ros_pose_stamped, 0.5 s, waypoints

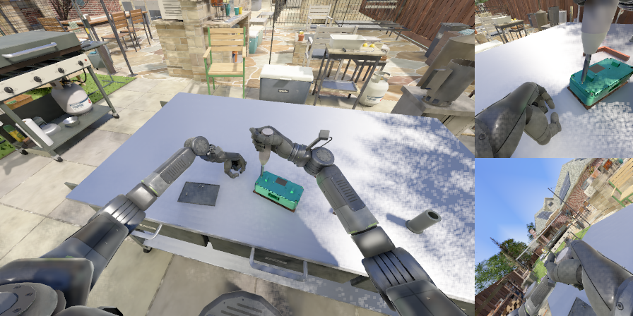R 513 94 262, -48 87 9, 87 46 17, 0, tips 37 65 102, 19 34 74, 6 33 73, -9 28 70, -21 27 69. L 556 131 30, -25 -43 -87, -87 50 0, 1, tips 17 -35 106, 18 -59 108, 7 -43 74, -10 -40 66, -21 -39 60. Base. Head 14 41. Camera 107 21 598, 68 18 -71, 24 -97 -1
right_pose: {position: {x: 0.5134, y: 0.0942, z: 0.2615}, orientation: {x: -0.291, y: -0.610, z: -0.429, w: 0.600}}
right_gripper: {position: 0.0000}
right_thumb: {thumb_x: 0.0367, thumb_y: 0.0652, thumb_z: 0.1021}
right_index: {index_x: 0.0194, index_y: 0.0338, index_z: 0.0735}
right_middle: {middle_x: 0.0057, middle_y: 0.0326, middle_z: 0.0734}
right_ring: {ring_x: -0.0087, ring_y: 0.0278, ring_z: 0.0702}
right_little: {little_x: -0.0210, little_y: 0.0272, little_z: 0.0692}
left_pose: {position: {x: 0.5564, y: 0.1311, z: 0.0301}, orientation: {x: 0.485, y: -0.836, z: 0.127, w: 0.222}}
left_gripper: {position: 0.0009}
left_thumb: {thumb_x: 0.0174, thumb_y: -0.0353, thumb_z: 0.1064}
left_index: {index_x: 0.0184, index_y: -0.0589, index_z: 0.1076}
left_middle: {middle_x: 0.0067, middle_y: -0.0435, middle_z: 0.0744}
left_ring: {ring_x: -0.0098, ring_y: -0.0402, ring_z: 0.0657}
left_little: {little_x: -0.0213, little_y: -0.0393, little_z: 0.0598}
base: {forward: 0.0000, left: 0.0000, turn_left: 0.000}
head: {pan: 0.243, tilt: 0.723}

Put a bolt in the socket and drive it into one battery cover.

right_pose: {position: {x: 0.5149, y: 0.0955, z: 0.2596}, orientation: {x: -0.292, y: -0.611, z: -0.427, w: 0.599}}
right_thumb: {thumb_x: 0.0331, thumb_y: 0.0737, thumb_z: 0.0968}
right_index: {index_x: 0.0205, index_y: 0.0448, index_z: 0.0536}
right_middle: {middle_x: 0.0054, middle_y: 0.0416, middle_z: 0.0544}
right_ring: {ring_x: -0.0098, ring_y: 0.0419, ring_z: 0.0484}
right_little: {little_x: -0.0217, little_y: 0.0384, little_z: 0.0465}
left_pose: {position: {x: 0.5563, y: 0.1311, z: 0.0301}, orientation: {x: 0.485, y: -0.836, z: 0.127, w: 0.222}}
left_gripper: {position: 0.0006}
left_thumb: {thumb_x: 0.0175, thumb_y: -0.0356, thumb_z: 0.1068}
left_middle: {middle_x: 0.0066, middle_y: -0.0435, middle_z: 0.0746}
left_ring: {ring_x: -0.0098, ring_y: -0.0402, ring_z: 0.0660}
left_little: {little_x: -0.0213, little_y: -0.0391, little_z: 0.0598}
base: {forward: 0.0000, left: -0.0002, turn_left: 0.000}
head: {pan: 0.240, tilt: 0.724}
